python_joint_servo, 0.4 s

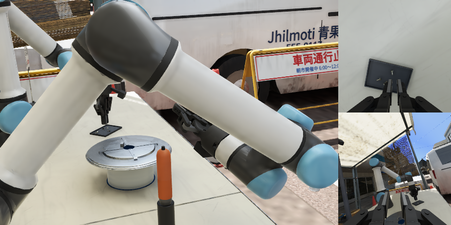R joints -13 43 83 1 39 -13, 546 -200 257, -34 87 36, 87 44 -24, 24. L joints -23 -2 138 136 90 123, 442 439 64, 0 0 -100, -55 -83 0, 10. Camera 213 -1107 557, 29 91 -30, 95 -32 -4
right.servo_j([-0.223, 0.742, 1.443, 0.013, 0.685, -0.225])
right.gripper.move(0.024)
left.servo_j([-0.406, -0.028, 2.404, 2.369, 1.569, 2.153])
left.gripper.move(0.010)

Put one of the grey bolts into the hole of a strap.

left.servo_j([-0.423, 0.020, 2.427, 2.450, 1.570, 2.195])
